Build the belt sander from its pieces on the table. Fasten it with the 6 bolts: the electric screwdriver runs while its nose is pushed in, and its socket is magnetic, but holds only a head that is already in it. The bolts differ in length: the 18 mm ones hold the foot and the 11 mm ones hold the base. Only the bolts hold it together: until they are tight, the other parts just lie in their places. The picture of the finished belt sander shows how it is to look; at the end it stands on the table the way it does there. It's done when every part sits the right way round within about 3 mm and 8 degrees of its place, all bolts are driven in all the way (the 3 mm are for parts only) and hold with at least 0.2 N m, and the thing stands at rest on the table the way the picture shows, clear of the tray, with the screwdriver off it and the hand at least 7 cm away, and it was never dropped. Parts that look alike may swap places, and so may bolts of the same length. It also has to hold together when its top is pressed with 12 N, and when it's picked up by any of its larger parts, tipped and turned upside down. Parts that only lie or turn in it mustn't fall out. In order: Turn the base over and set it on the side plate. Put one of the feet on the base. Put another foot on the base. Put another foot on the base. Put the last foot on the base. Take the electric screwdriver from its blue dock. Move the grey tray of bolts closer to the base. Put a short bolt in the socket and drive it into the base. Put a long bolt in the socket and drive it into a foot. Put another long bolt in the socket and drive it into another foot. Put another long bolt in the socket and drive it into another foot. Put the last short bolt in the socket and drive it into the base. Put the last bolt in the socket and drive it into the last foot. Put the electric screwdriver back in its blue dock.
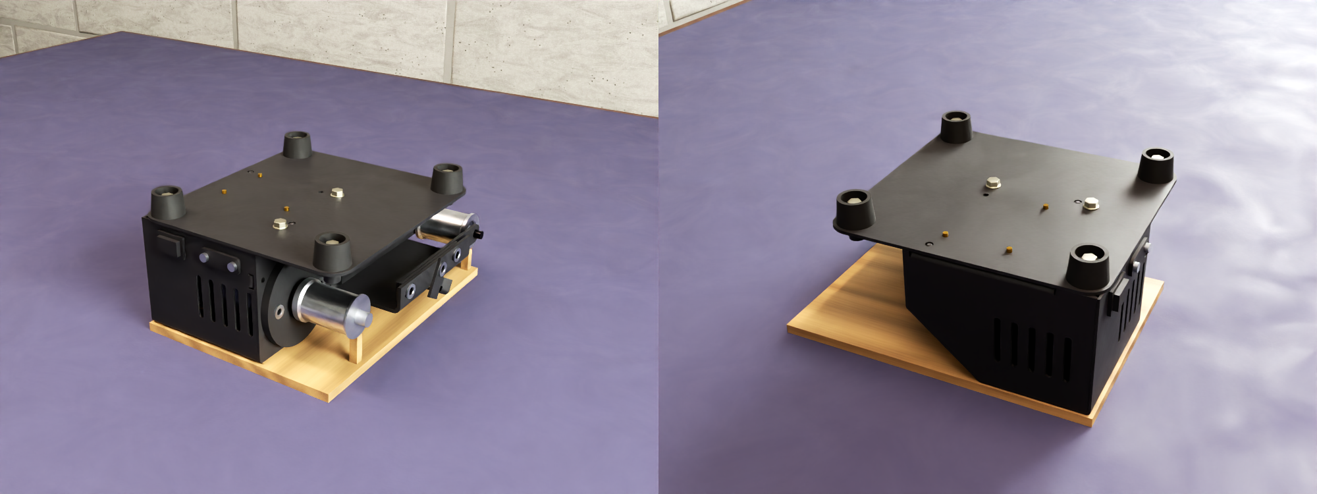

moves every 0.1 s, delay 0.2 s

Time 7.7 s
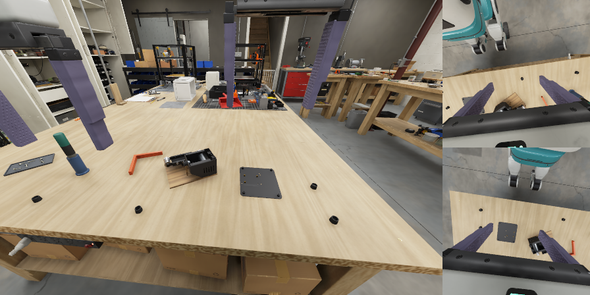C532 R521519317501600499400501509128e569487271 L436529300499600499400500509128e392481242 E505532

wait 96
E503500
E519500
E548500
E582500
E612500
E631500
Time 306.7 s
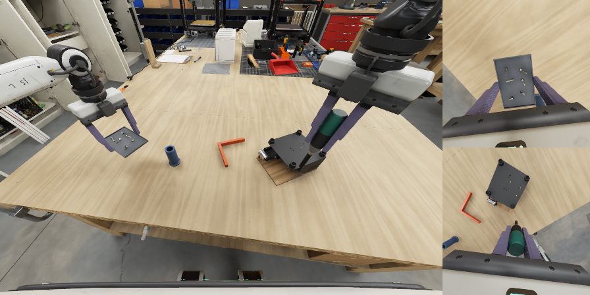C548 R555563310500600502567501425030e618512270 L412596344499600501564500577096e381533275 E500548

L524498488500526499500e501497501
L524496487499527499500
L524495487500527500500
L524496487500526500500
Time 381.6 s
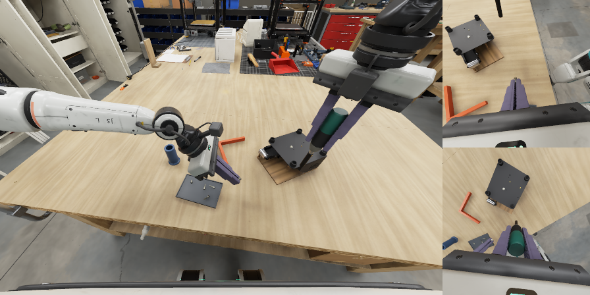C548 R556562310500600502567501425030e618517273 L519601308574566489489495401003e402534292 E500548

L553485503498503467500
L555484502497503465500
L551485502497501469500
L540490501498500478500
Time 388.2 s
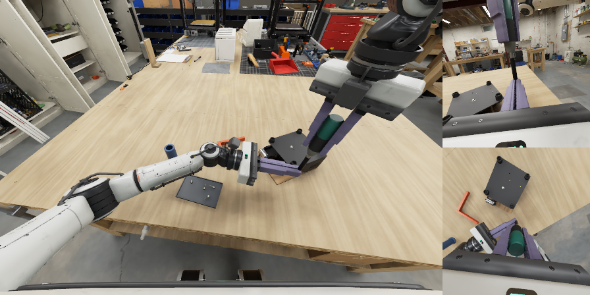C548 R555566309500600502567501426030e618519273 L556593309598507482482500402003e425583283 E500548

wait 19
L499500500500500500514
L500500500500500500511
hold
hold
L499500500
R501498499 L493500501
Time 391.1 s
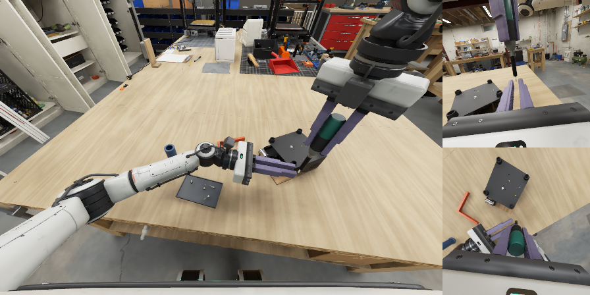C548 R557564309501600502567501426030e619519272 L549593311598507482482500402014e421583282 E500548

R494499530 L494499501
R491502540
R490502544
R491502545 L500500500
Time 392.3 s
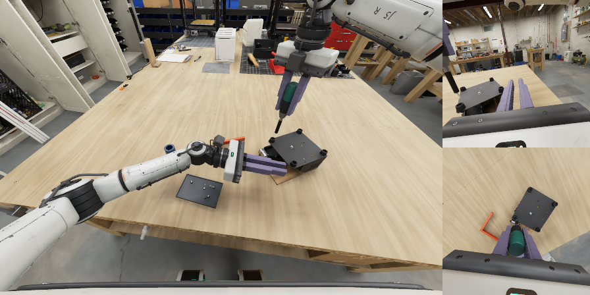C548 R548569352501600501567500425030e592519293 L546593311598507482482500402014e417582282 E500548

hold
R500499500
hold
hold
hold
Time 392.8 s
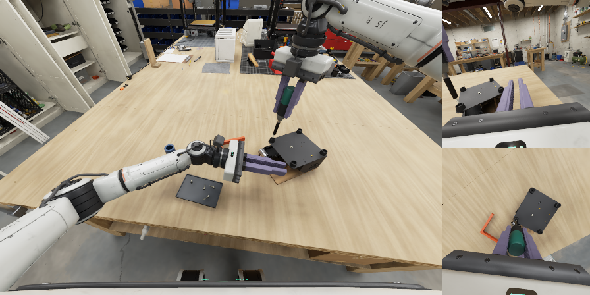C548 R548571353501600502567501426030e593520293 L546593311598507482482500402014e417582282 E500548

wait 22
R500500500
R500503500
R501506500e501499499
hold
R500500500
hold
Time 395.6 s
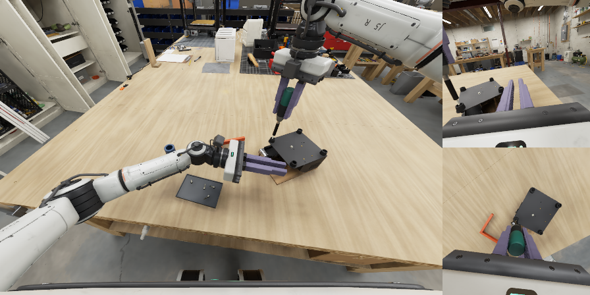C548 R549573353501600502567501426030e593520293 L546592311598507482482500402014e417581282 E500548

hold
hold
R500499500
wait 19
R500500500 L500501500
R500504500 L500504500
R500507500e500507500 L500507500e500507500
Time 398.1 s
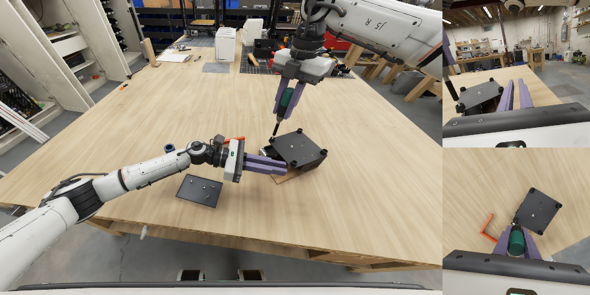C548 R549573353501600502567501426030e593520293 L546592311598507482482500402014e417581282 E500548

L500505500
hold
hold
hold
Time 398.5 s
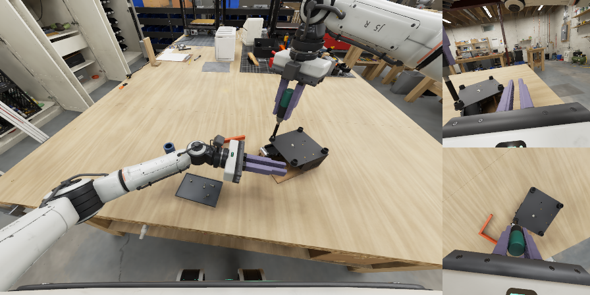C548 R549573353501600502567501426030e593520293 L546592311598507482482500402014e417581282 E500548

L500501500
hold
hold
hold
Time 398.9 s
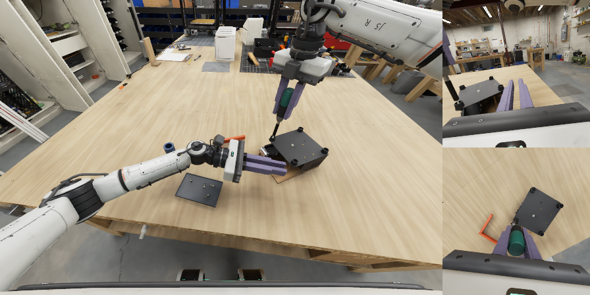C548 R549573353501600502567501426030e593520293 L546592311598507482482500402014e417582282 E500548

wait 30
R500500499
hold
hold
hold
hold
hold
hold
hold
hold
hold
hold
hold
hold
hold
hold
hold
hold
hold
hold
hold
hold
hold
hold
hold
hold
hold
hold
hold
L500501500
R500503500 L500504500
R500506500e500508500 L500507499e500508500
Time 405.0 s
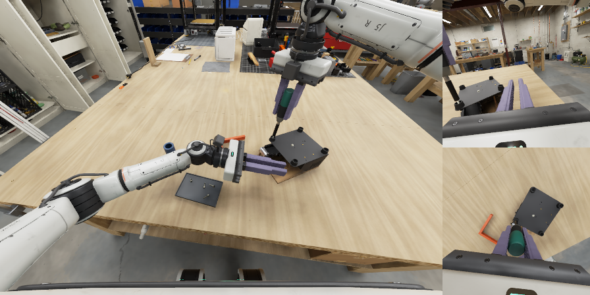C548 R549573353501600502567501426030e593520293 L546593311598507482482500402014e417582282 E500548

R500505500 L500506499
hold
hold
hold
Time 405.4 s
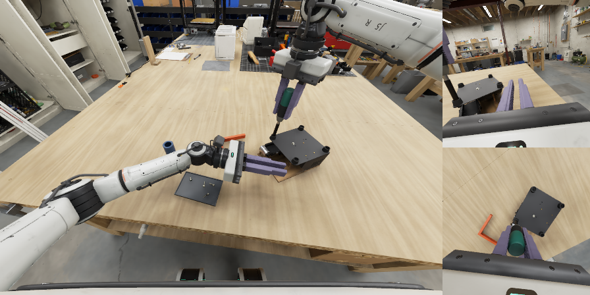C548 R549573353501600502567501426030e593520293 L546593311598507482482500402014e417582282 E500548

hold
L500500500
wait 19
R500502500
R500504500
R500505500
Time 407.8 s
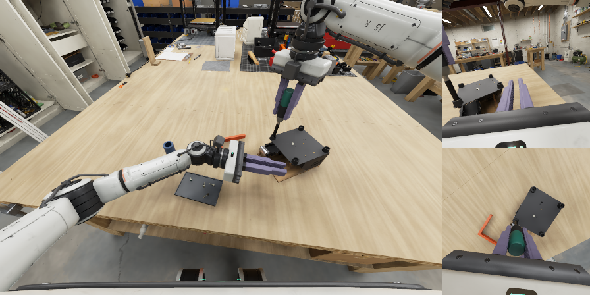C548 R549573353501600502567501426030e593520293 L546593311598507482482500402014e417582282 E500548

R500506500
R500506500
R500506500
R500506500
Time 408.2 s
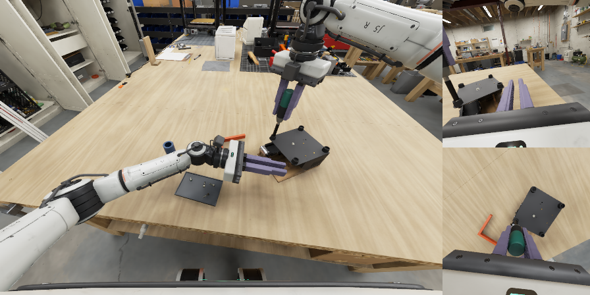C548 R549574353501600502567501426030e593521293 L546593311598507482482500402014e417582282 E500548

R500506500
R500507500
hold
L500500501
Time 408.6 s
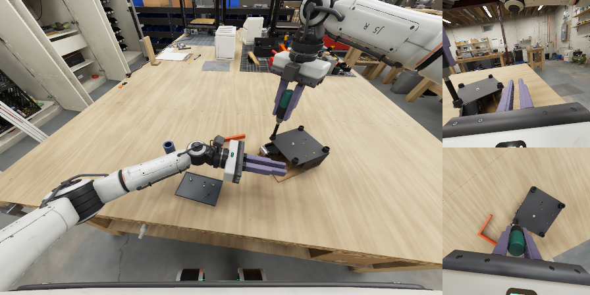C548 R549574353501600502567501426030e594521293 L546593311598507482482500402014e417582282 E500548

R500507500
hold
R500507500
hold
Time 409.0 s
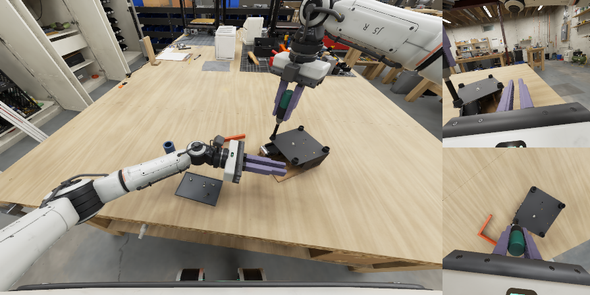C548 R549574353501600502567501426030e594521293 L546593311598507482482500402014e417582282 E500548

R500507500
hold
R500507500
R500508500
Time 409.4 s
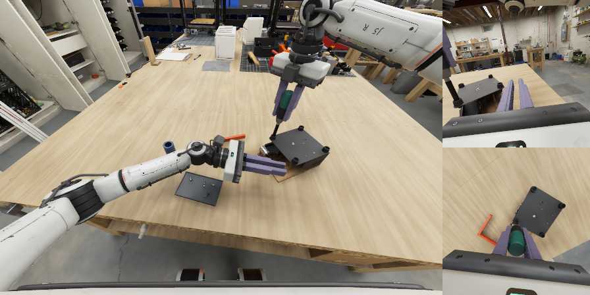C548 R549574353501600502567501426030e594521293 L546593311598507482482500402014e417582282 E500548

hold
R500507500
hold
R500507500
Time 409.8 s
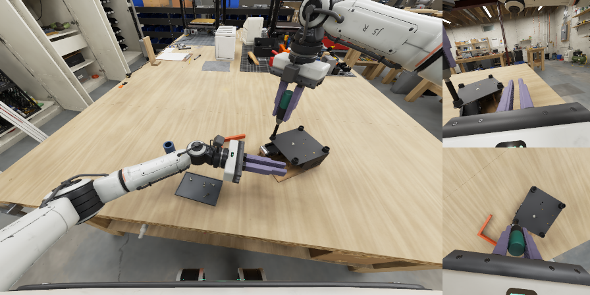C548 R549575353501600502567501426030e594521293 L546593311598507482482500402014e417582282 E500548

hold
R500507500
R500508500
hold
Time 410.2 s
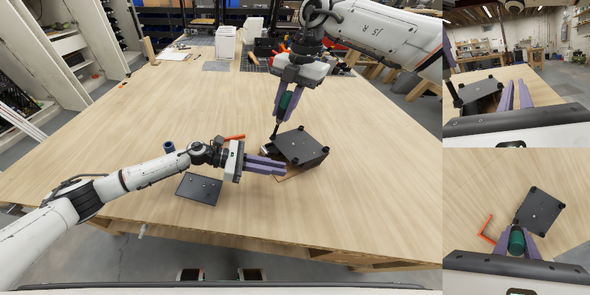C548 R549575353501600502567501426030e594521293 L546593311598507482482500402014e417582282 E500548

R500507500
hold
R500507500
hold
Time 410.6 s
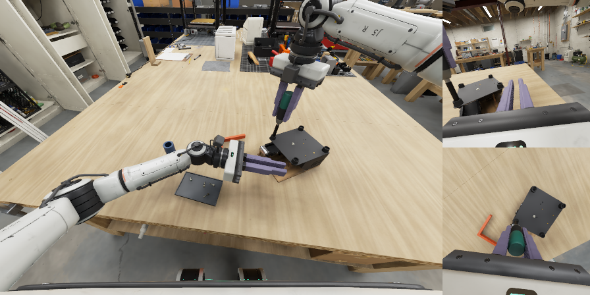C548 R549575353501600502567501426030e594521293 L546593311598507482482500402014e417582282 E500548

R500508500
hold
hold
hold
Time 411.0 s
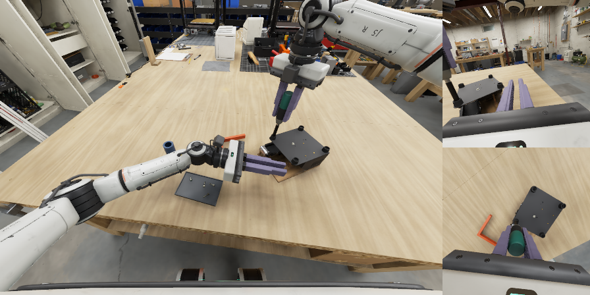C548 R549575353501600502567501426030e594521293 L546593311598507482482500402014e417582282 E500548

hold
hold
hold
hold
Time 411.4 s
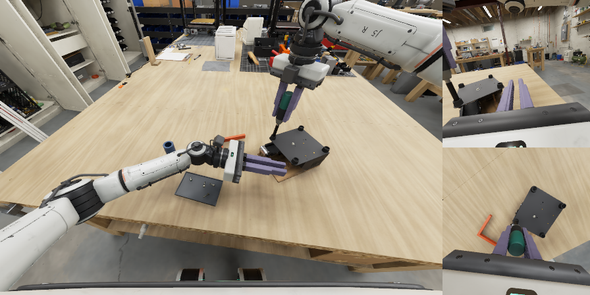C548 R549575353501600502567501426030e594521293 L546593311598507482482500402014e417582282 E500548

R500507500
hold
R500508500
hold
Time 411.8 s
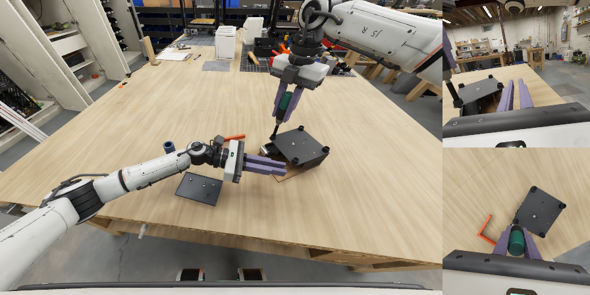C548 R549575353501600502567501426030e594521293 L546593311598507482482500402014e417582282 E500548

hold
hold
hold
hold
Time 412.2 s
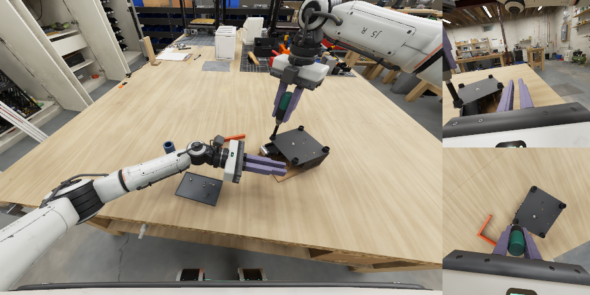C548 R549576353501600502567501426030e594521293 L546593311598507482482500402014e417582282 E500548

hold
hold
R500508500
hold
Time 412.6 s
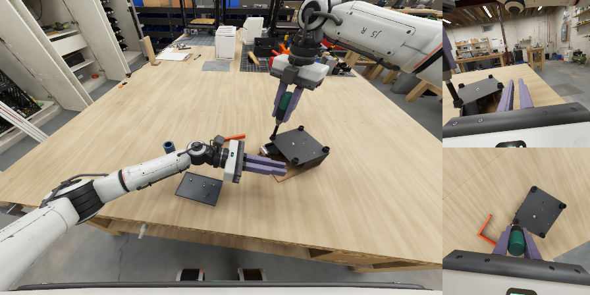C548 R549576353501600502567501426030e594521293 L546593311598507482482500402014e417582282 E500548

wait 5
Re499527504
hold
hold
hold
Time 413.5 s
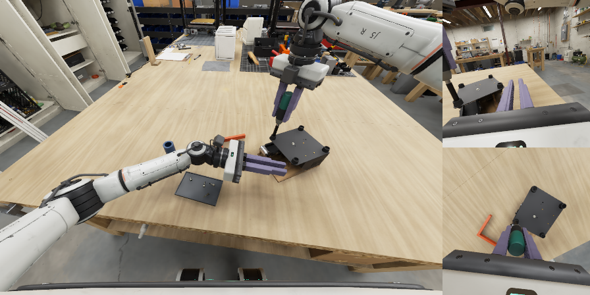C548 R549574353501600502567501426030e593526295 L546591311598507482482500402014e417581283 E500548

hold
R500505500 L500498501e501495499
R500500500 L500492501
R500494500e501492500 L501488500e501487499
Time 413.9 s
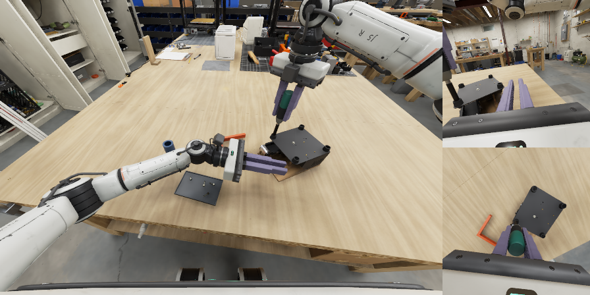C548 R549575353501600502567501426030e593526294 L546591311598507482482500402014e417581282 E500548

R500494500 L500491500
L500495500
hold
hold
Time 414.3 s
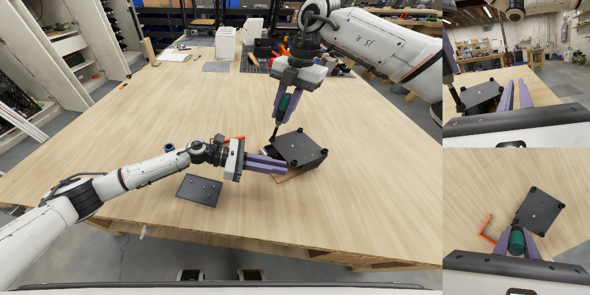C548 R549577353501600502567501426030e593528294 L546591311598507482482500402014e417581282 E500548

hold
hold
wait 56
R500498500 L499501499500500501495
R500495500 L493503499502501506500
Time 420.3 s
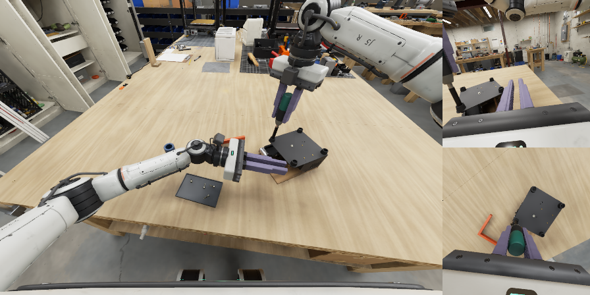C548 R549576353501600502567501426030e593527294 L546591311598507482482500402014e417581282 E500548

R499491500 L486506500504503512500
R500487499e499490499 L477510501507504518504
R501485497e501485497 L469514500509505523500
R502485491 L464515501509505526500
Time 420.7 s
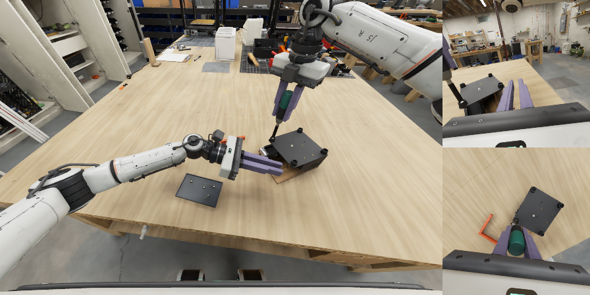C548 R548573352501600502567501426030e593525294 L540594311595524480478503402008e411571287 E500548

R502487485e511489492 L463515502509506527500
R504490478e517487488 L464514502509506527500
R505492472 L464513501510505527500
R506492468 L463513501510505527500
